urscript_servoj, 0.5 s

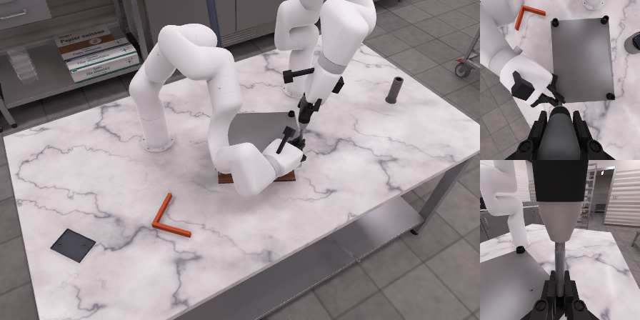R joints 48 37 -43 109 92 107 -140, 485 9 196, -36 92 -18, 93 36 0, 10. L joints 17 8 13 91 16 82 -93, 480 23 342, -15 -26 -95, -86 51 0, 36. Camera 1110 -552 1049, -58 33 -75, 49 87 0
servoj([0.8295, 0.6379, -0.7435, 1.8975, 1.6031, 1.8593, -2.4439]) # right
rq_move(227) # right
servoj([0.2887, 0.1374, 0.2266, 1.5819, 0.2726, 1.4324, -1.6245]) # left
rq_move(152) # left

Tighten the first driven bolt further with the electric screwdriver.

servoj([0.7724, 0.7158, -0.7119, 1.7606, 1.5523, 1.9515, -2.4331]) # right
rq_move(255) # right
servoj([0.2887, 0.1346, 0.2267, 1.5860, 0.2727, 1.4271, -1.6259]) # left
rq_move(180) # left
